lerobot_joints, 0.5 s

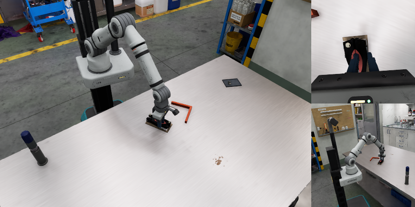R joints -18 47 91 2 41 -21, 625 190 36, 0 2 -100, 61 -79 -2, 22. Torso joints 455. Base. Camera 1333 -184 979, -64 31 -70, 41 91 2
{"j1.pos": -18.1, "j2.pos": 47.1, "j3.pos": 91.0, "j4.pos": 1.9, "j5.pos": 41.4, "j6.pos": -20.5, "grip.pos": 20, "t1.pos": 455.0, "forward.pos": 0.0, "left.pos": 0.0, "turn_left.pos": 0.0}

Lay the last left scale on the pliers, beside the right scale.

{"j1.pos": -18.1, "j2.pos": 47.3, "j3.pos": 90.8, "j4.pos": 2.1, "j5.pos": 41.4, "j6.pos": -23.1, "grip.pos": 0, "t1.pos": 454.9, "forward.pos": -0.2, "left.pos": 0.0, "turn_left.pos": 0.0}
